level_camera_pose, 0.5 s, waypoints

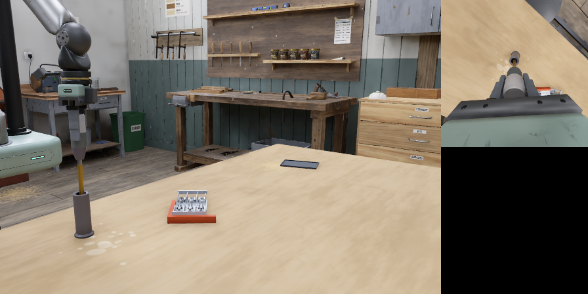R -344 174 931, -1 100 -6, -2 6 100, 36. Base. Camera 430, 0 22 98, 100 0 0
R414544483499600494498506600036 B500500500

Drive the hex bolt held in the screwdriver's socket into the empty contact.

R414535484500600499498500600026
